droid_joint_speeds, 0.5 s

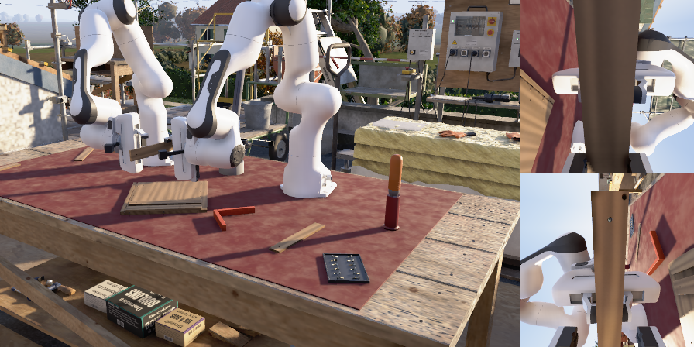R joints -24 24 43 143 102 70 -75, 439 -26 950, 0 100 0, 0 0 -100, 50. L joints 10 13 9 150 106 81 -74, 404 43 948, -2 -100 -5, 0 -5 100, 33. Camera 1625 1196 1341, -80 -52 -28, -55 84 1

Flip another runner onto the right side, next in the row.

[-0.22, -0.33, -0.20, 0.19, -0.51, 0.12, 0.18, 0.31, 0.14, -0.13, 0.00, -0.12, -0.67, -0.63, 0.38, 1.00]
